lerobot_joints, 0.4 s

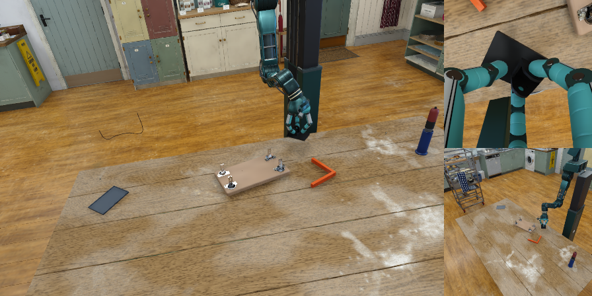R joints -82 7 106 29 -85 137, 81 383 136, -1 0 -100, 63 -77 -1, 30, tips 0 -23 152, 20 12 152, -20 12 152. Torso joints 755. Base. Camera 619 1453 870, -14 -81 -56, -96 24 -11
{"j1.pos": -81.7, "j2.pos": 7.1, "j3.pos": 106.3, "j4.pos": 28.8, "j5.pos": -84.6, "j6.pos": 137.2, "grip.pos": 20, "thumb_x.pos": 0.0, "thumb_y.pos": -23.0, "thumb_z.pos": 152.2, "index_x.pos": 20.4, "index_y.pos": 11.8, "index_z.pos": 152.4, "middle_x.pos": -20.5, "middle_y.pos": 11.8, "middle_z.pos": 152.4, "t1.pos": 754.9, "forward.pos": 0.0, "left.pos": 0.0, "turn_left.pos": 0.0}

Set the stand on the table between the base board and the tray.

{"j1.pos": -81.9, "j2.pos": 7.1, "j3.pos": 106.4, "j4.pos": 28.8, "j5.pos": -84.6, "j6.pos": 137.3, "grip.pos": 11, "thumb_x.pos": 0.0, "thumb_y.pos": -23.3, "thumb_z.pos": 152.1, "index_x.pos": -10.6, "index_y.pos": -6.2, "index_z.pos": 131.5, "middle_x.pos": 10.5, "middle_y.pos": -6.2, "middle_z.pos": 131.5, "t1.pos": 754.9, "forward.pos": 25.6, "left.pos": 0.5, "turn_left.pos": 2.5}
